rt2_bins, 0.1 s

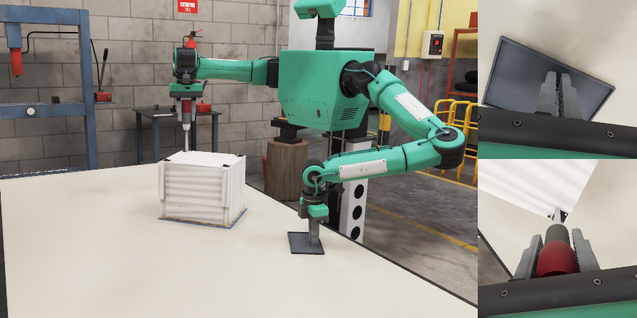R 590 -145 329, 0 1 -100, 95 -32 0, 36. L 454 374 16, -6 3 -100, 40 92 0, 5. Base. Camera 1371 1210 559, -58 -78 -24, -80 60 2

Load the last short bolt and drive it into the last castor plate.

0 128 128 128 128 128 128 193 128 128 128 128 128 128 255 128 128 128
